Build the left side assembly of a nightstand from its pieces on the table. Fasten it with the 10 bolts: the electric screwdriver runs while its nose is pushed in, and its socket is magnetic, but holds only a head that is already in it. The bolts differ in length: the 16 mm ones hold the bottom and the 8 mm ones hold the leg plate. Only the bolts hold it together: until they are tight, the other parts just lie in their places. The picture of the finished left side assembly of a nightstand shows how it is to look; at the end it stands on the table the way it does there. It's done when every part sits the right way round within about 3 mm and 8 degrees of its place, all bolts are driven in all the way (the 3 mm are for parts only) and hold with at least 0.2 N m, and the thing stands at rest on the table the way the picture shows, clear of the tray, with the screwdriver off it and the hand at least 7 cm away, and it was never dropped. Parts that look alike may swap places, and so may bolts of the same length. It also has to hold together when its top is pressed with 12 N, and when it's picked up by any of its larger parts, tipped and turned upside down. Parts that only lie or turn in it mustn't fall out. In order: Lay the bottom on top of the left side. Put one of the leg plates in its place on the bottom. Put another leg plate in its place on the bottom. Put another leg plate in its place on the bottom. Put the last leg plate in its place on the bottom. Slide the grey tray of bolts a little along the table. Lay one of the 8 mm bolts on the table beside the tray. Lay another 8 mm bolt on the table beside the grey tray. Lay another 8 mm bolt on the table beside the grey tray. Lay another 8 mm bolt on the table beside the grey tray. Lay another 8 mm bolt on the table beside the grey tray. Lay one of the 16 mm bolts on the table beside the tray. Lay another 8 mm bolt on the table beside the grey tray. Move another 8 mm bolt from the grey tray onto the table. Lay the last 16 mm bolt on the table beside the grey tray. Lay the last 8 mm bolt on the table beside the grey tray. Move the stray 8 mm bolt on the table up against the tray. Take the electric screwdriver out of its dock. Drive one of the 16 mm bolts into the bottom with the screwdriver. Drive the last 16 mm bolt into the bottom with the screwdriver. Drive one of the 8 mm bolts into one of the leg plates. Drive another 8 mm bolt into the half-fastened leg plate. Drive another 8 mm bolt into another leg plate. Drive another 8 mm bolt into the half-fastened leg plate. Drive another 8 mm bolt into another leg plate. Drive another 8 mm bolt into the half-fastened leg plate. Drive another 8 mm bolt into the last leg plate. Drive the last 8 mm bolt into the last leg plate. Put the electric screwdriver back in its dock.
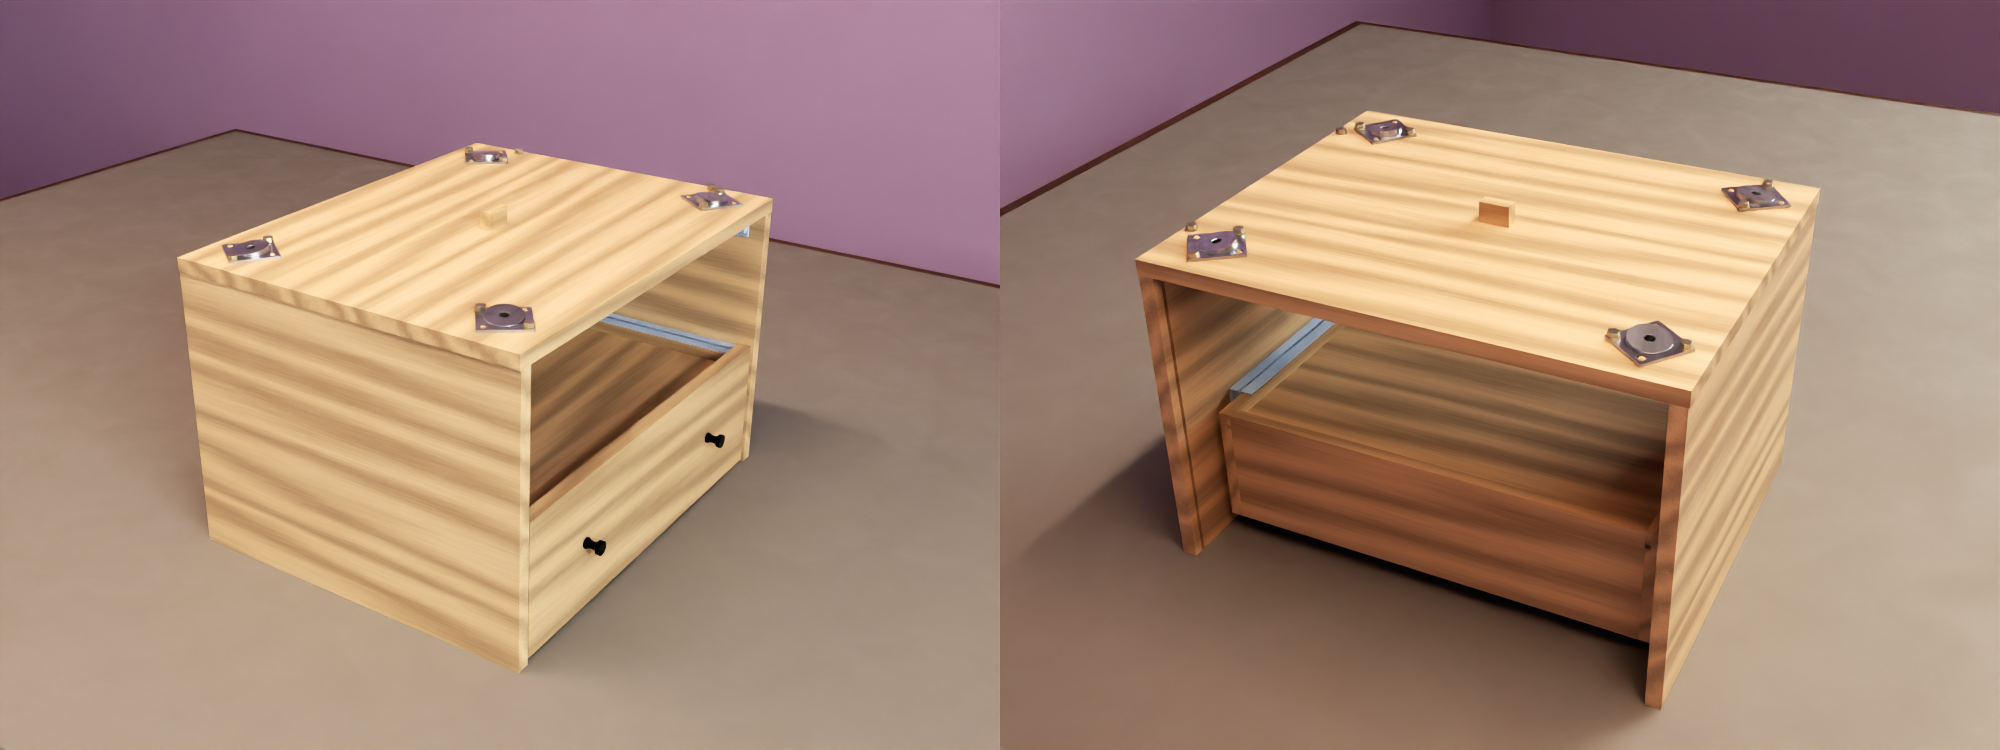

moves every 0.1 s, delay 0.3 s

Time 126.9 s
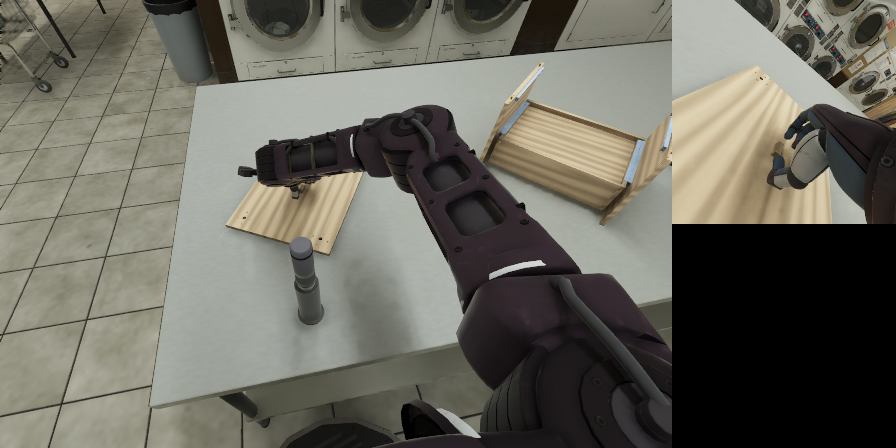C551 R479631385503599510531489594016t514519591i514559592m505536563r491534555l482533550e526560330 E474551

hold
hold
R500499499
hold
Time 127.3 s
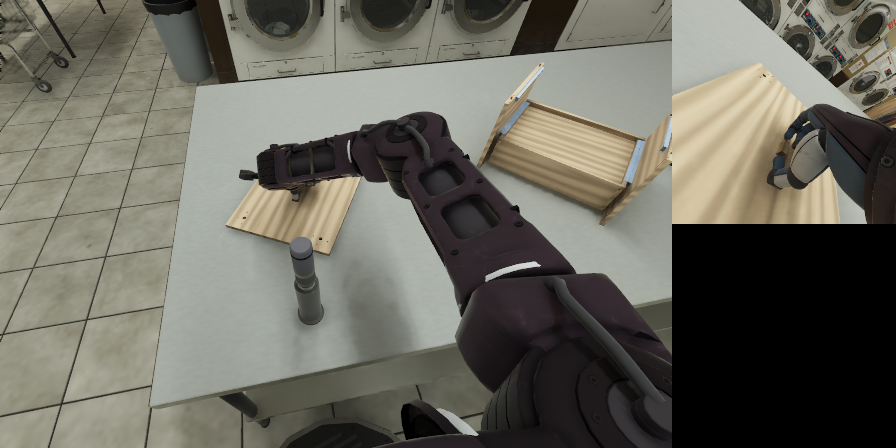C551 R478633386503599510531489594016t514519591i514559592m505536563r491534555l482533550e525562330 E474551

hold
R500500499
R500501499
R500502499
R499503499
R499503499
R500499499
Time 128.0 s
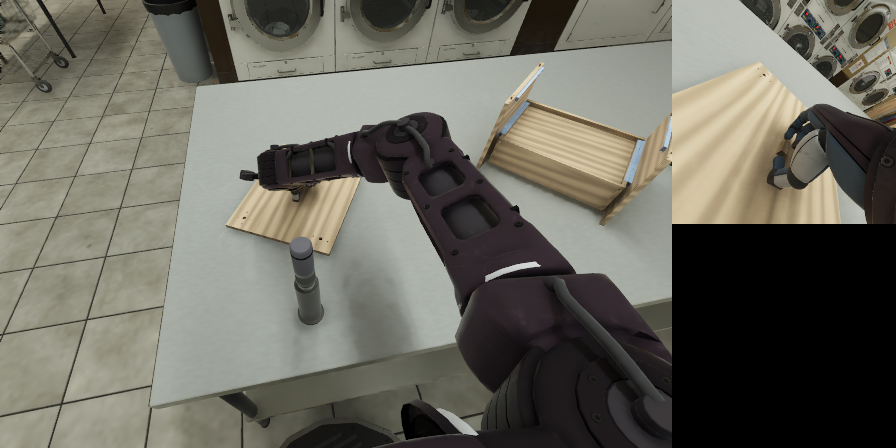C551 R478634386503599510531489594016t514519591i514559592m505536563r491534555l482533550e525562330 E474551

hold
hold
hold
Rt501500500
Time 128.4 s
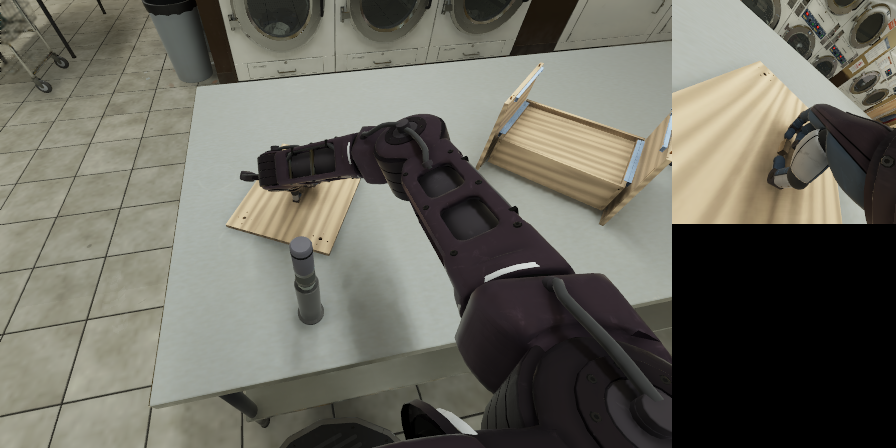C551 R478634386503599510531489594015t514520590i514559592m505536563r491534555l482533550e524563330 E474551

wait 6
R499500499
R499501498t500502500i500498500
R499502498t500505500i500495500
hold
Ri501495500
Ri500500499
Rt501502501i500501500
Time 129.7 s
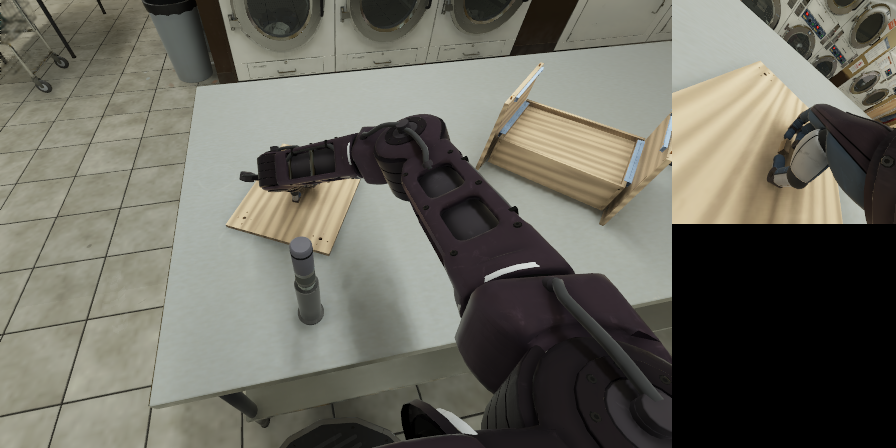C551 R478634386503599510531489594013t514521590i514557592m505536563r491534555l482533550e524563330 E474551

R500502499t500498500i500498499
Rt501504498i502491497m500500498r500500499l500500499
Rt502510495i503485493m500500497r500500498l500500498
Rt502514494i503484491
R499501498t501513495i502486492m500500497r500500498l500500498
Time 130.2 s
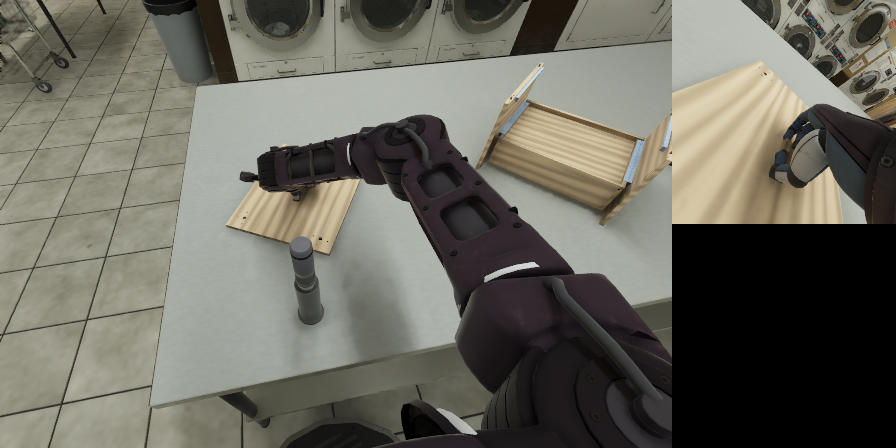C551 R478635386503599510531489594008t514525590i514556592m505536563r491534555l482533550e524563330 E474551

Rt501514495i502484492r500500498l500500498
R498502499i502484491m500500497r500500498
Rt501513494r500500498l500501498
Rm500500497r500500498
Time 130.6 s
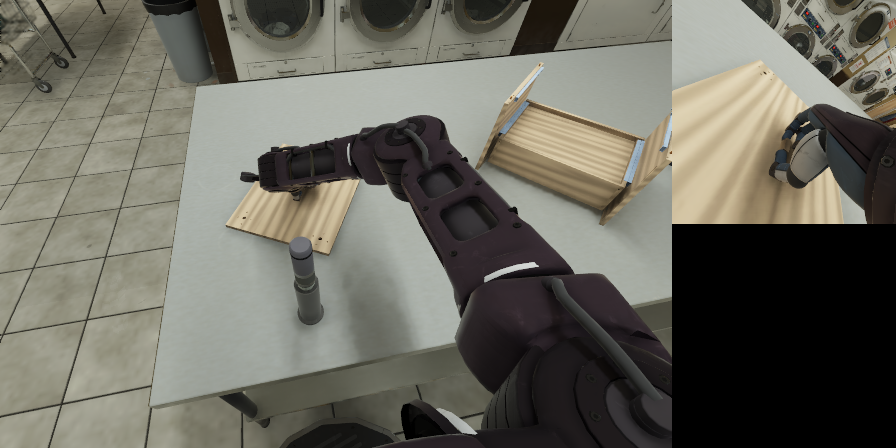C551 R478635386503599510531489594005t515526589i516553591m505536559r491534553l482533548e524563330 E474551

Rr500501498l500501498
Rm500500498r500501498
Rm500501498r500501498l500501498
Rr500501498
R500502498
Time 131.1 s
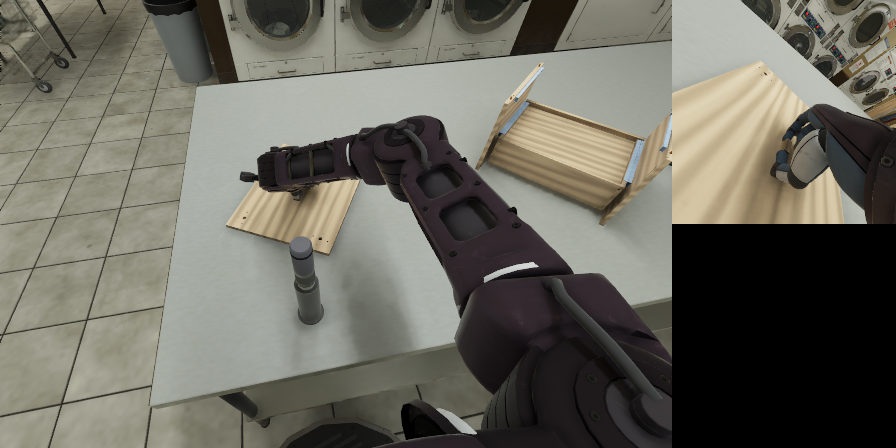C551 R478635386503599511531489594005t514527589i515553592m505536555r491535549l482534544e524563330 E474551

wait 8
Re516569480
hold
R508499501t503512494i504483490
R514496504t501509497i501492497
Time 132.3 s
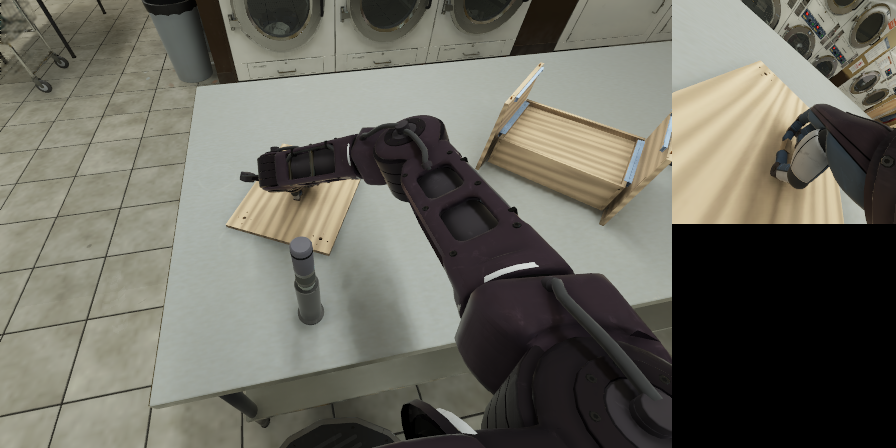C551 R478635386503599511531489594006t514527589i515553592m505537553r491536547l482535543e524563330 E474551

R506492501i501493499
R502489500t501508497i501494499
R501485500t501510496i501491497e504484507
R500482499t502511495i502490495e504476509
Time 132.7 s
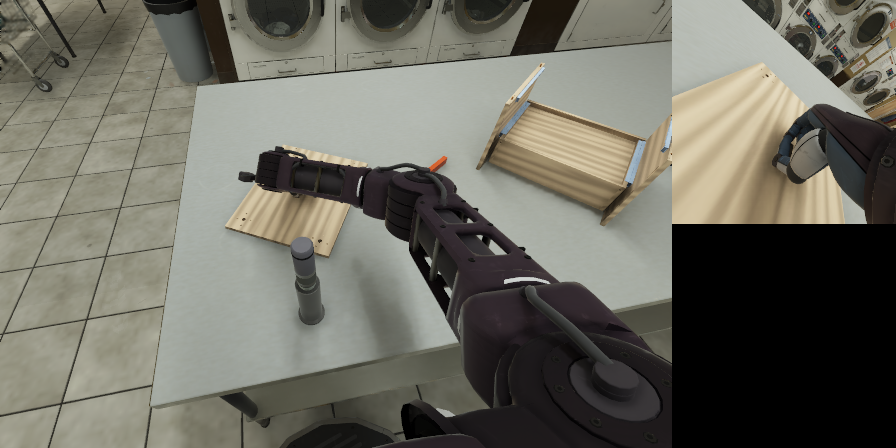C551 R478634385503599510531490594000t516536585i517540585m505537553r491536547l482535543e529580325 E474551

R500500499t502512494i502490494e500501499
Rt503511495i501492495
Rt503503501i500501502m500500501r500500501l500499501
Rt503498503i499505504m500500503r500499503l500499503
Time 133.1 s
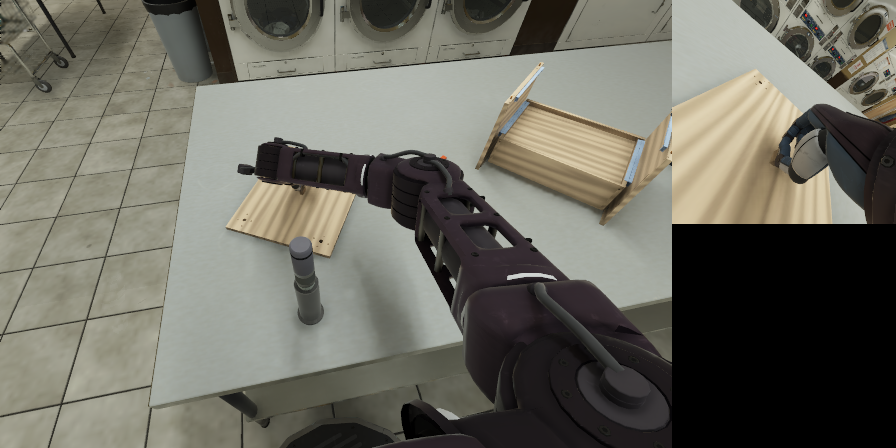C551 R478629386503599511531489594000t513537587i517538588m505537553r491536547l482535543e530574327 E474551

Rt502497503i499506504m500499505r500498505l500498504
Rm500499506r500498505l500499504
Rm500500505r500499504l500499504
Rr500500503
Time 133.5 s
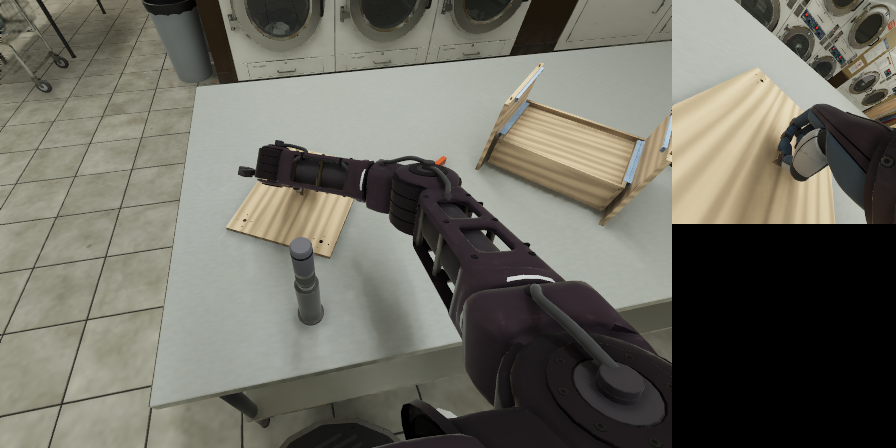C551 R478631386503599510531489594000t512539589i517538589m505537554r491536548l482534544e529577326 E474551

R499499498m500500502
R499496498l500500501e501494503
R499489498m500500501r500500501e502485506
R499483499e503479508
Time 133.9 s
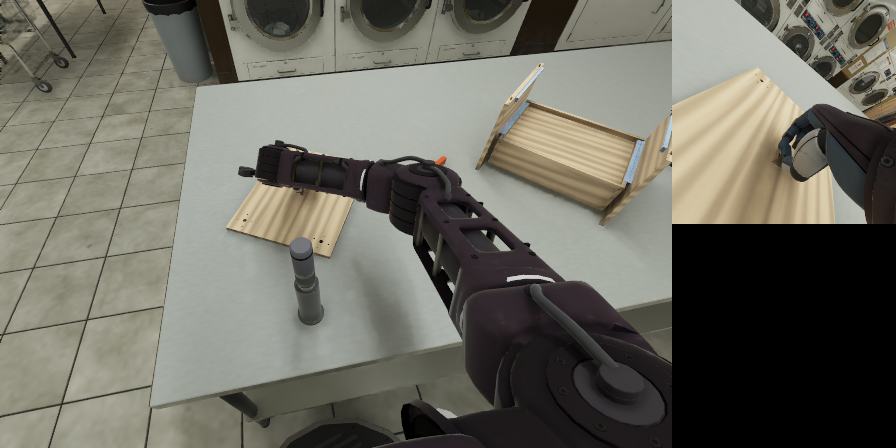C551 R478631386503599510531489594000t512538589i517540590m505537561r491534554l482533549e529577326 E474551

R500482499e502477507
R500485499
R500491499
hold
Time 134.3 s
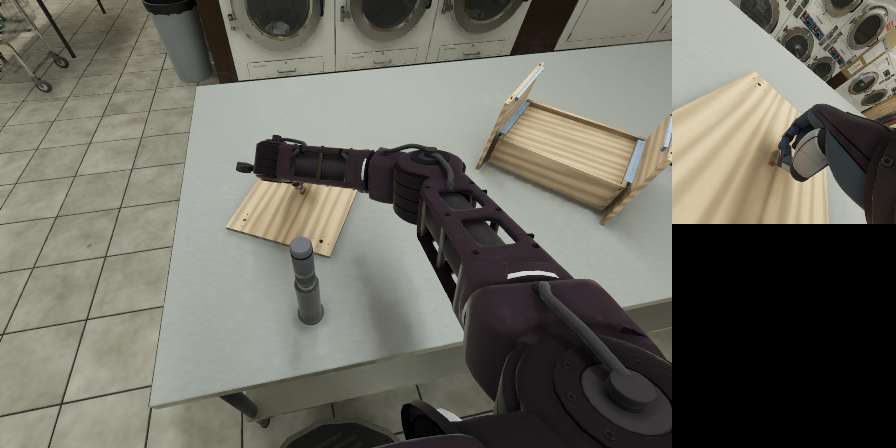C551 R478627385503599511531489594000t512538589i517540590m505537562r491534555l482533550e530572328 E474551

hold
hold
hold
hold
Rt503495502i499506502
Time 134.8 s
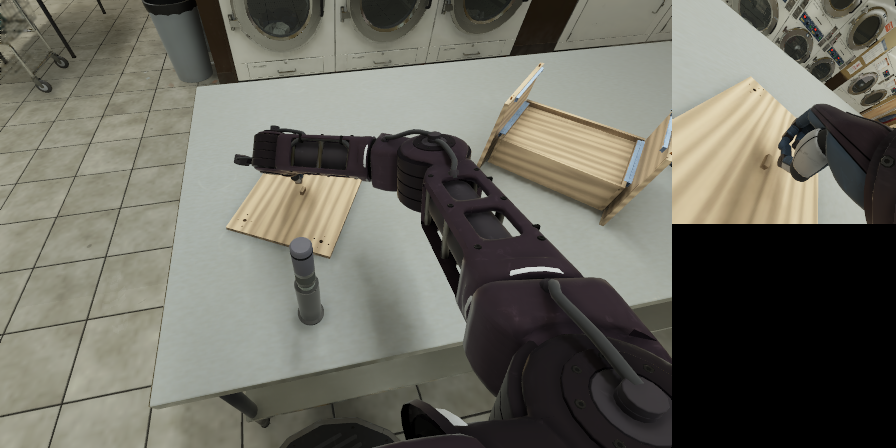C551 R478624385503599511531489594000t512538589i517540590m505537562r491534555l482533550e531568329 E474551

Rt502488502i498513502
Rt502483502i498518501
Rt502485500i498515500
hold
Ri499503500
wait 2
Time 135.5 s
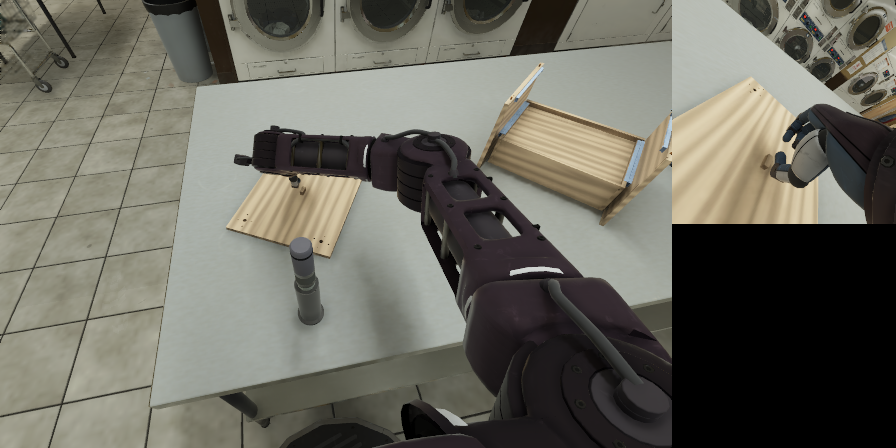C551 R478624385503599510531489594010t513523591i515556591m505537562r491534555l482533550e530568329 E474551

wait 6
R500499499e500496501
R500496499
R500492499e501491502
R500490499
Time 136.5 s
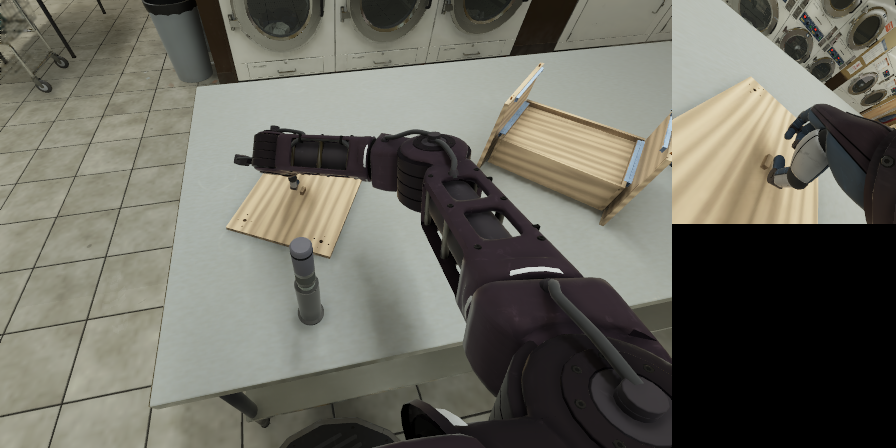C551 R478624385503599510531489594015t514520590i514559591m505537562r491534555l482533550e530568329 E474551

R500491499e501491502
hold
hold
hold
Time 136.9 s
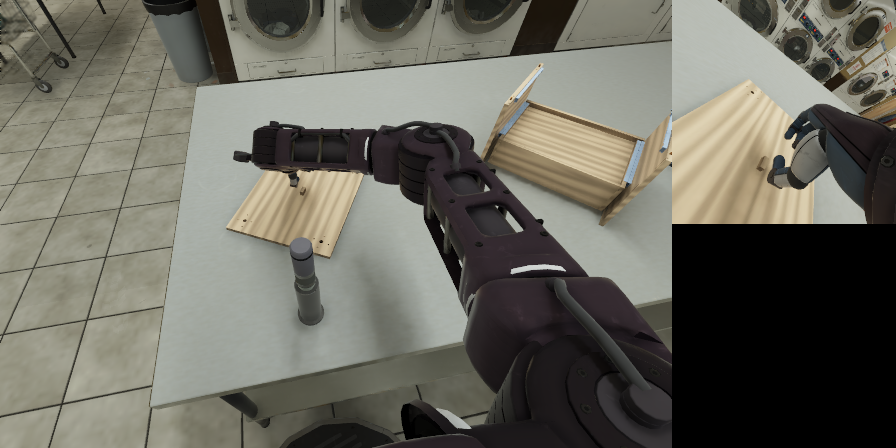C551 R479621385503599511531489594015t514520590i514559591m505537562r491534555l482533550e531565330 E474551

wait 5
R501501498
R506509497e504499501
R510518496e506499500
R507519497
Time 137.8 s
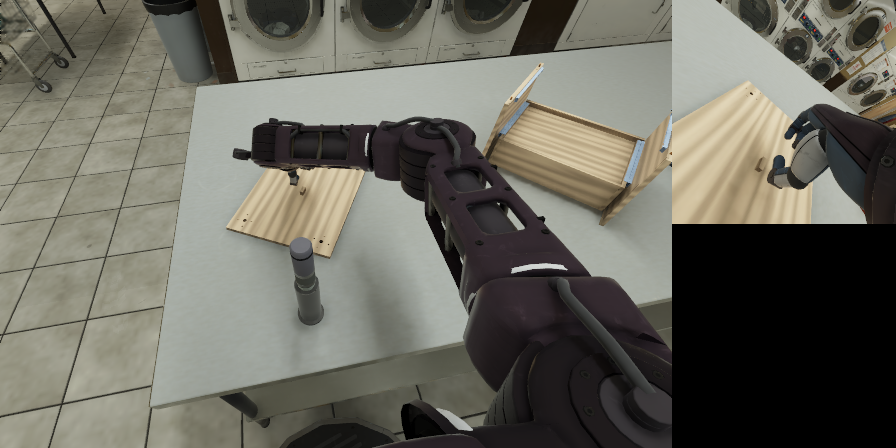C551 R478621385503599510531489594015t514520590i514559591m505537562r491534555l482533550e531564330 E474551

R501515498e497502500
hold
R499501499
R500499499
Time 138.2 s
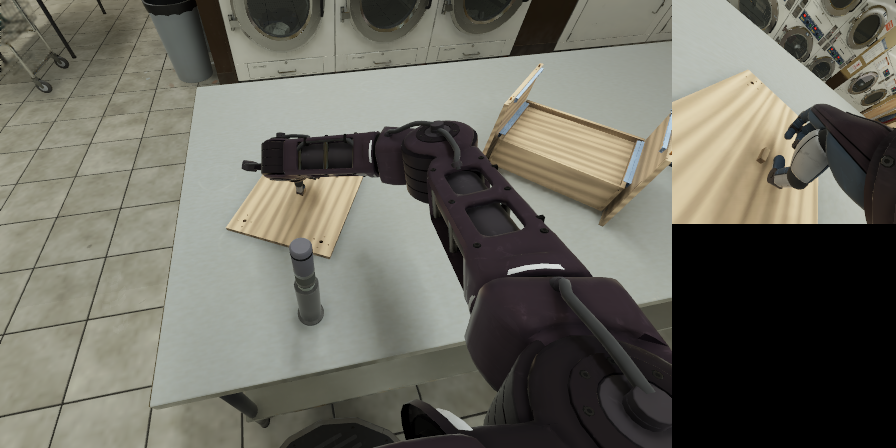C551 R481628385503599511531489594015t514520590i514559591m505537562r491534555l482533550e532564330 E474551

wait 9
R499500499
R495503498
R493506497e491500499
R494507497
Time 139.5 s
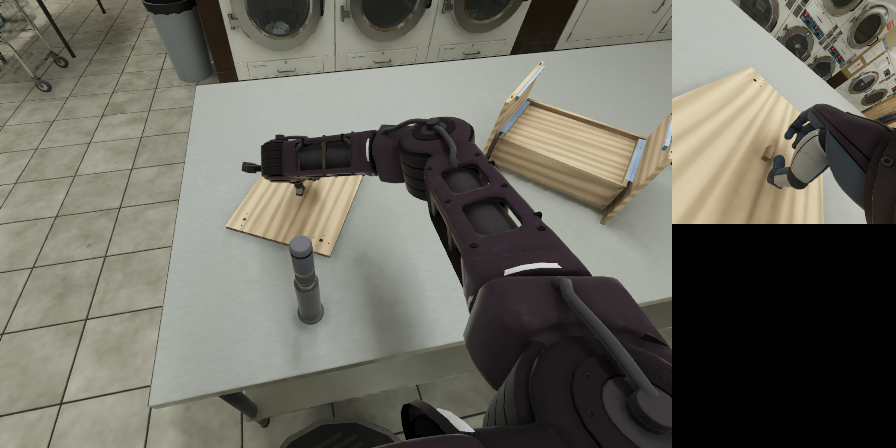C551 R481628385503599510531489594015t514520590i514559591m505537562r491534555l482533550e531563330 E474551

R497506498e494499500
R498507499
R499504500
R500503499
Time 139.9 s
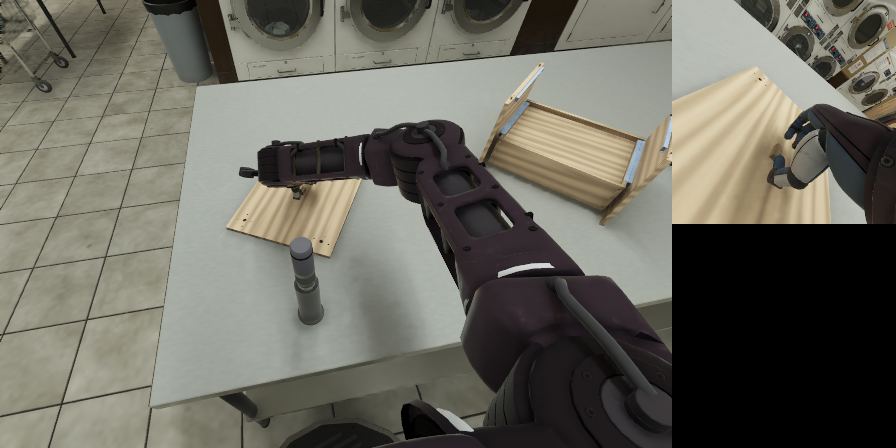C551 R479631384503599510531489594015t514520590i514559591m505537562r491534555l482533550e529565330 E474551

R500500499
hold
hold
hold
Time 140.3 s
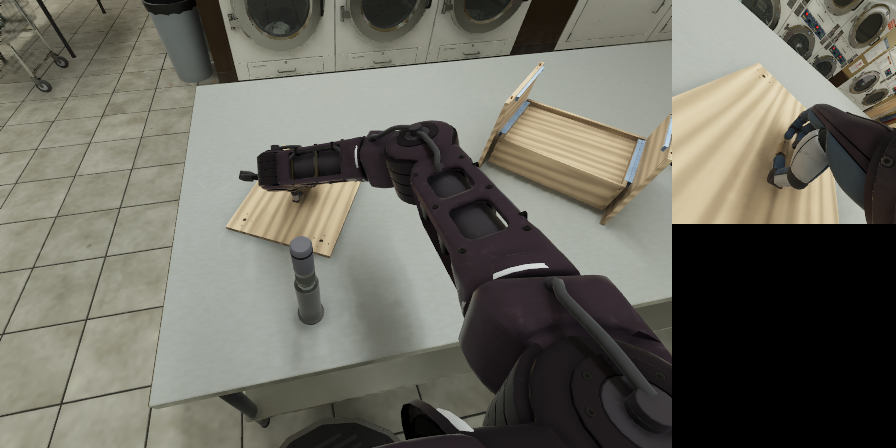C551 R479633384503599510531489594015t514520590i514559591m505537562r491534555l482533550e527565330 E474551

hold
R500500499
R500502499
R500504499
R500504499
R499503498
R500499499
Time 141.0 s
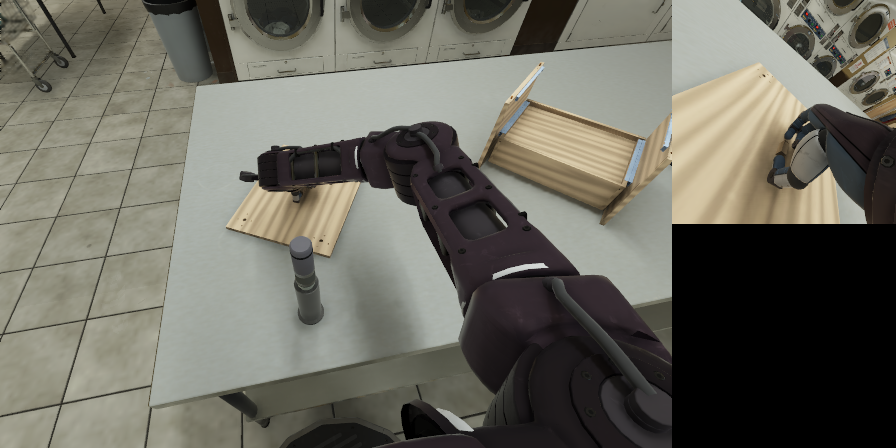C551 R479633384503599510531489594015t514520590i514559591m505537562r491534555l482533550e527565330 E474551

Rt501499501
hold
Rt500499501
hold
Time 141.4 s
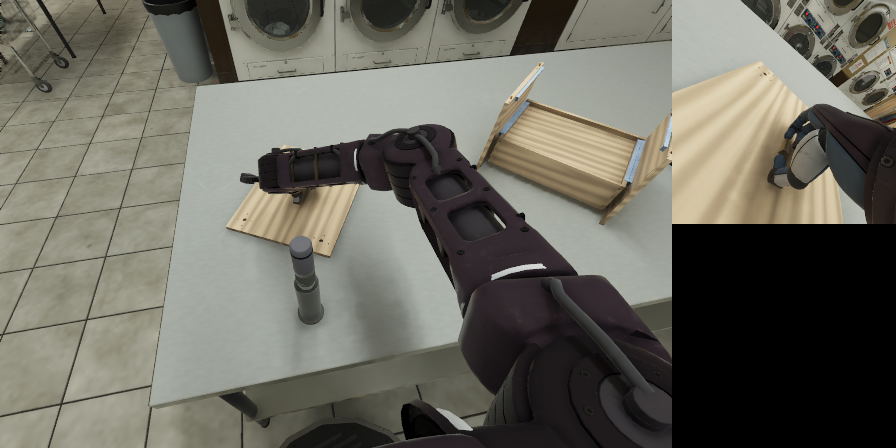C551 R479634384503599510531489594015t514521590i514559591m505537562r491534555l482533550e527566330 E474551

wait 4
Rt500499500
R499500498
hold
R499501498t500502500i500497500
R499502498t501504500i501495500
hold
Rt501503501i501495500
Ri500501500
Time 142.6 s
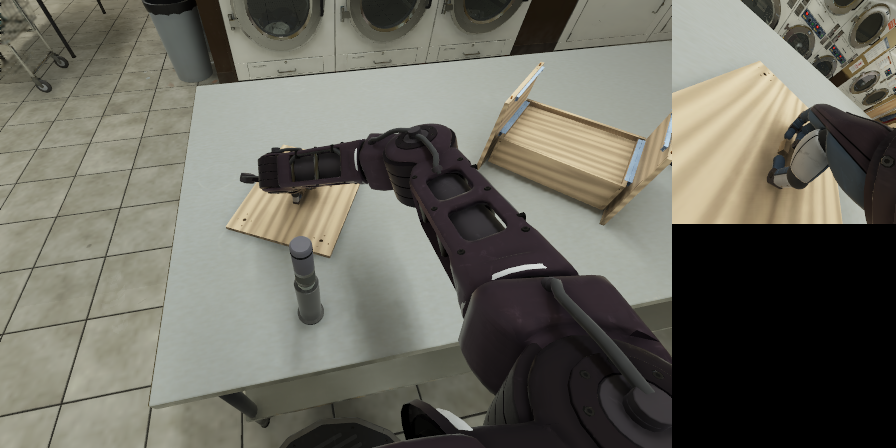C551 R479634384503599510531489594014t514520590i514559591m505537562r491534555l482533550e527566329 E474551

Rt500502501
R499502499t500499500i500497499
Rt500506498i501490496m500500499r500500498l500500499
Rt502511495i503484493m500500497l501500498
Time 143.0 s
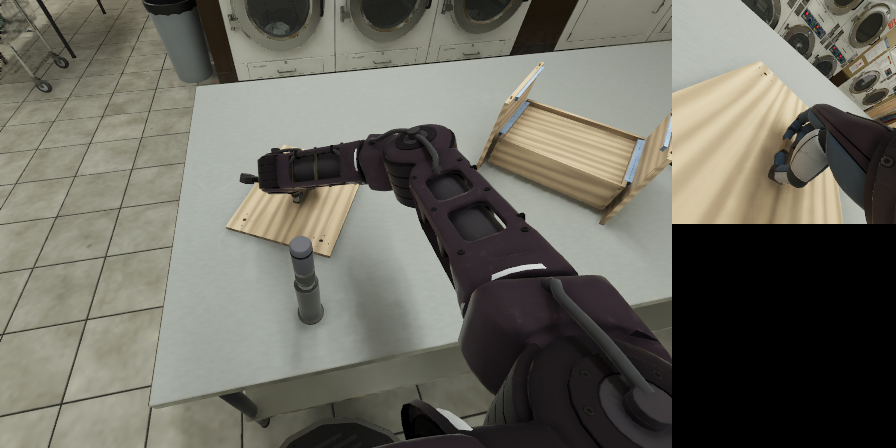C551 R479634384503599510531489594009t514524590i515556592m505537562r491534555l482533550e527566330 E474551

Rt502514494i503484491r500500497
R499502498t502513494i503484491m500500497l501500498
Rt501514494m500500497r500500498l500500498
Ri500484491r500500498l500500498
Rm500500497r500500498l500500498
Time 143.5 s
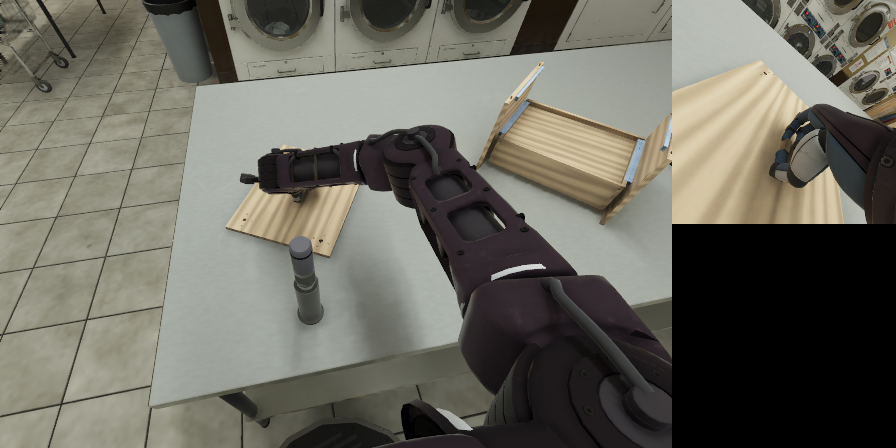C551 R479634384503599510531489594006t515526589i517553591m505537559r491534553l483533548e527566329 E474551

Rt503513494r500500498
Rm500500498r500501498l500500498
Rm500500498r500501498l500501498
Rm500501498r500501498
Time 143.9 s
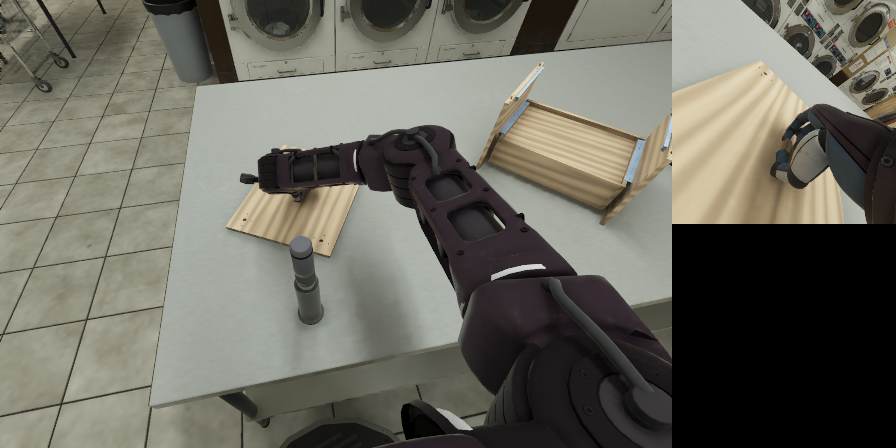C551 R479634384503599511531489594005t514527589i516553592m505537556r491534551l483533546e527566329 E474551

hold
Rr500501499l500501499
Rr500501499
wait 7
Re511562479
hold
R507500501t503513494i502483490e510539486
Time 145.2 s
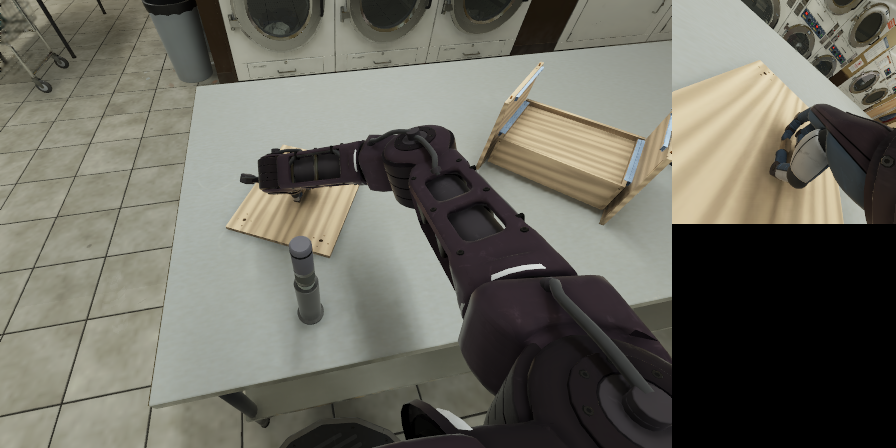C551 R479634384503599511532489594006t515527589i516553592m505538553r492536547l482535543e527566330 E474551

R509496502t501509496i501492497
R502491500501500500500t500509497e504488505
R501488500t500509497i501493498e504482507
R501484500t500510496i501492497e504478508
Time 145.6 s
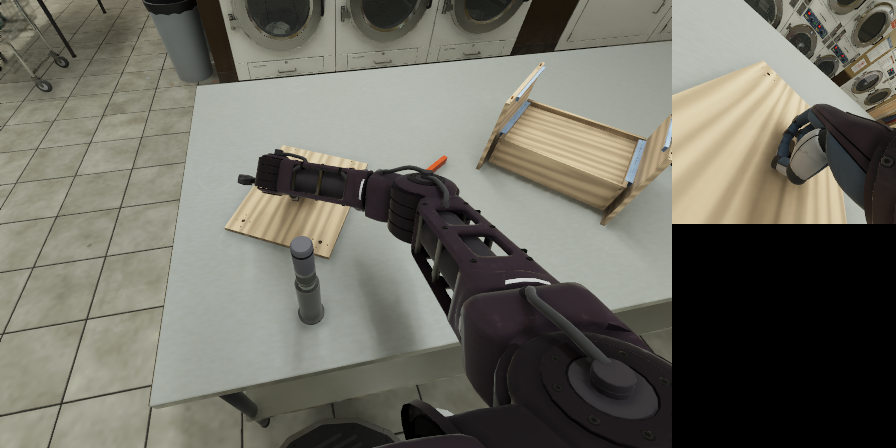C551 R478635384503599510531490595000t517534586i517542586m505538553r492536547l482535543e530581325 E474551

R501482499t501510495i502490495e504477508
R500481499t502511494i502489494e503477507
R499504499t503512493i502489493e499507498
Rt503505499i500498500l500500501
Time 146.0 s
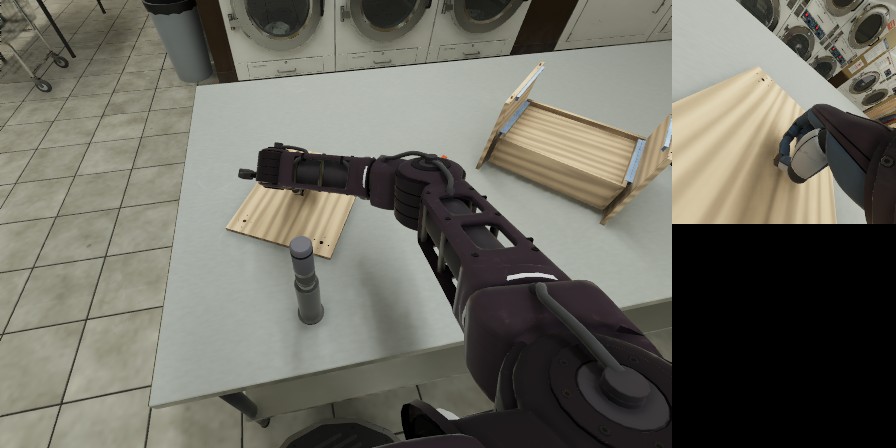C551 R479630384503599511531489594000t515537587i517540588m505538553r492536547l482535543e531574327 E474551

Rt503500502i499503503m500499502r500500502l500500502
Rt503498503i499506504m500499505r500499504l500499503
Rt503497503i499506503m500499506r500498505l500499504
Ri499505503m500500506r500499505l500499504
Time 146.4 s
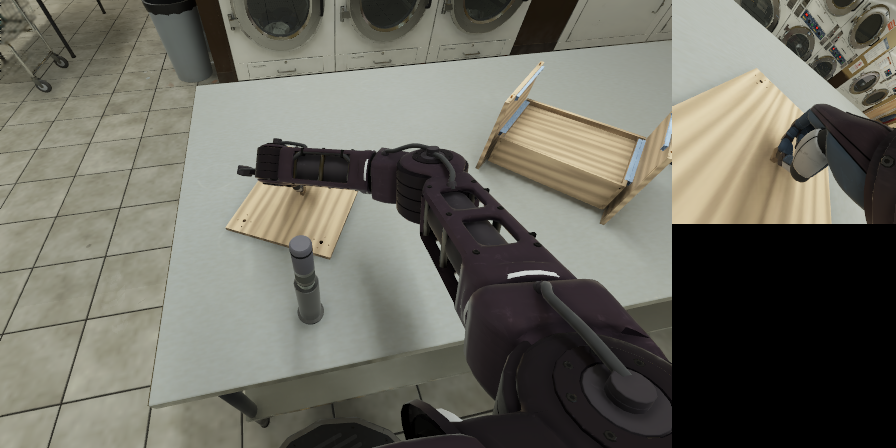C551 R479629384503599510531489594000t512540587i517535587m505538553r492536547l482535543e531573328 E474551

Rr500499504l500499503
Rm500500503l500499502
R500501499l500500502
R501503499r500500501l500500501
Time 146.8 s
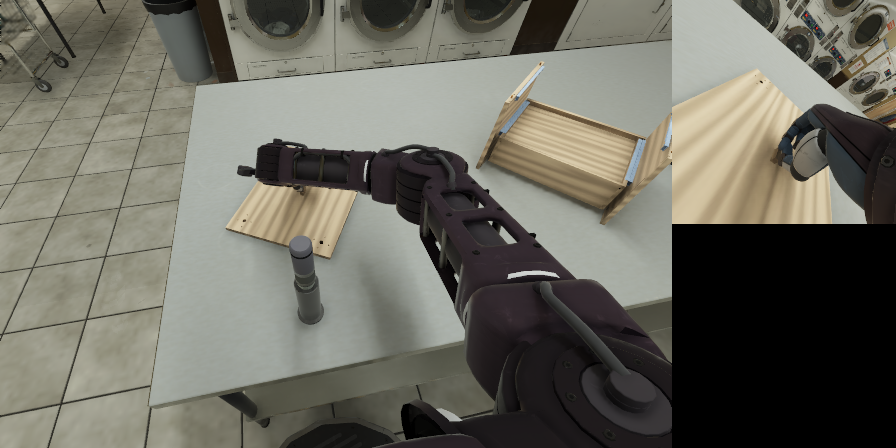C551 R479629384503599510531489594000t511540588i517538589m505536559r492534552l482534547e531573328 E474551

R501498499e501493502
R501489499e502484505
R500483500
R500482499e502484504
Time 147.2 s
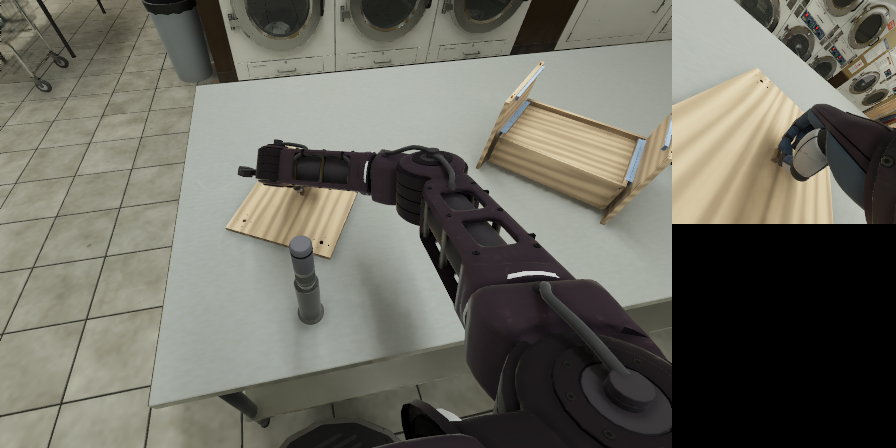C551 R479630384503599510531489594000t511540588i517538589m505536562r492534555l482533550e531574327 E474551

R500486499
R500493499
hold
hold
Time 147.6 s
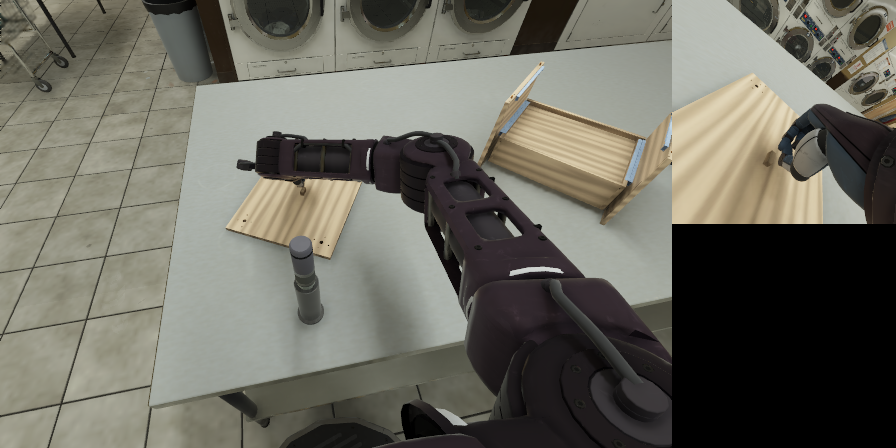C551 R479625384503599511531489594000t511540588i517538589m505536562r492534555l482533550e532568329 E474551

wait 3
Rt503493503i499508503
Rt502486504i498516503
Rt501482502i497518502
Rt501481504i497518503
Rt501481505i497519505
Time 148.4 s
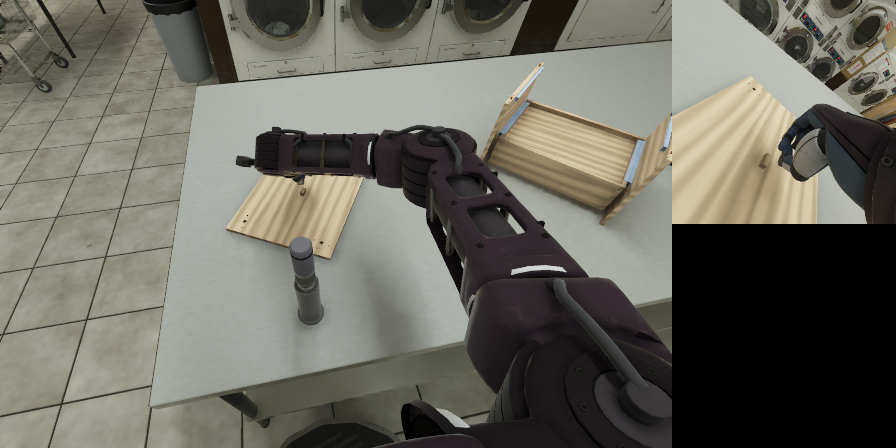C551 R479624384503599510531489594000t511540588i517539589m505536562r492534555l482533550e532566329 E474551

Ri497517505
Rt502494501
Rt502497500
hold
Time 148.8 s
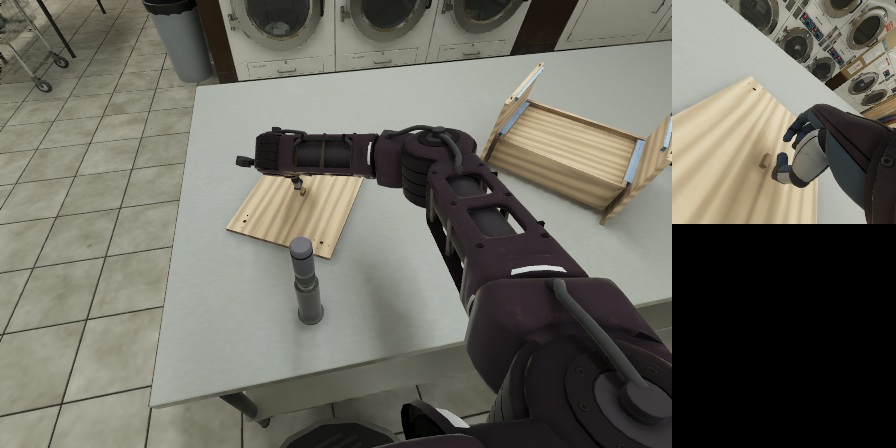C551 R479624384503599510531489594010t512523590i514556591m505536562r492534555l482533550e532567329 E474551

hold
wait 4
R500497499e500495501
R500494498
R500492498e500490502
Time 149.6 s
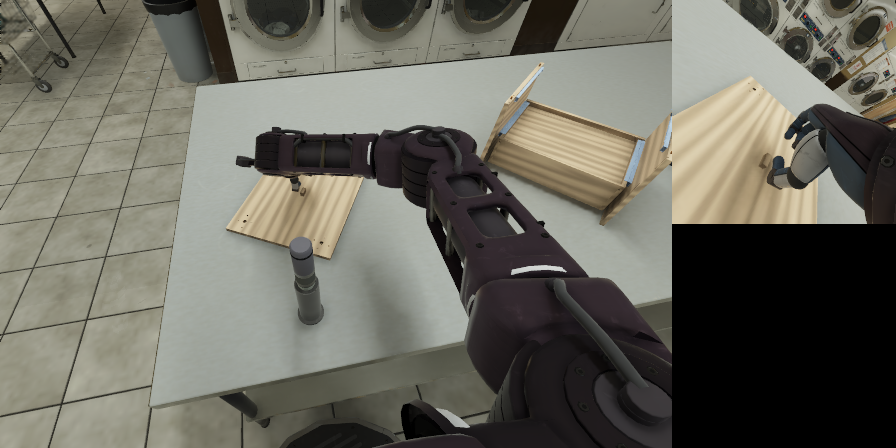C551 R479624384503599510531489594016t514519591i514559592m505536562r492534555l482533550e532567329 E474551

R500491499
R500493499
hold
hold
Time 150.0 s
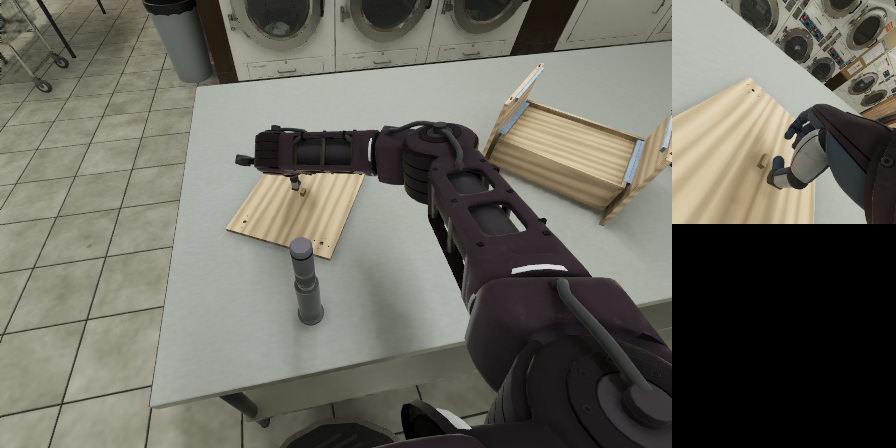C551 R479622384503599510531489594016t514519591i514559592m505536562r492534555l482533550e532564330 E474551

hold
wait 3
R504507497e502497501
R508517495e504497501
R507519496
